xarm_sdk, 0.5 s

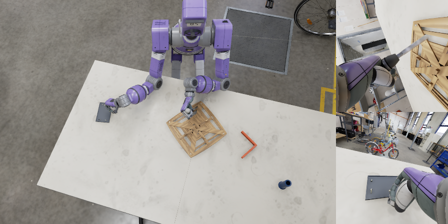R 441 -546 38, 21 -18 -96, -58 -81 3, 0, tips 18 41 106, 19 54 107, 7 45 62, -10 44 56. L 555 7 171, 75 52 -41, -53 84 10, 0, tips 35 -64 102, 20 -38 67, 5 -37 66, -9 -35 60. Base. Camera 1170 -88 1689, -40 -4 -92, -1 100 -3
right.set_servo_cartesian([440.7, -546.4, 38.1, 178.4, -16.0, -35.3])
right.set_gripper_position(0)
right.move_thumb(18.3, 40.6, 105.8)
right.move_index(18.9, 53.6, 107.2)
right.move_middle(6.6, 44.8, 62.4)
right.move_ring(-10.0, 43.7, 56.1)
left.set_servo_cartesian([554.9, 7.3, 171.4, 165.8, 65.2, -160.6])
left.set_gripper_position(0)
left.move_thumb(35.0, -64.2, 102.2)
left.move_index(20.0, -38.4, 66.5)
left.move_middle(5.4, -37.5, 66.3)
left.move_ring(-9.3, -35.0, 60.1)
base.move(0.0, 0.0, 0.0)

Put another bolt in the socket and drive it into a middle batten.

right.set_servo_cartesian([496.1, -513.8, 76.0, 177.0, -22.1, -14.0])
right.move_thumb(18.8, 43.7, 104.4)
right.move_index(20.0, 50.5, 105.0)
right.move_ring(-10.0, 43.2, 56.5)
left.set_servo_cartesian([563.2, 2.4, 196.9, 198.5, 66.1, -130.0])
left.move_thumb(34.0, -64.3, 102.3)
left.move_index(21.0, -46.4, 56.6)
left.move_middle(5.5, -45.4, 60.6)
left.move_ring(-9.6, -42.1, 53.3)
base.move(0.1, 0.1, 0.0)
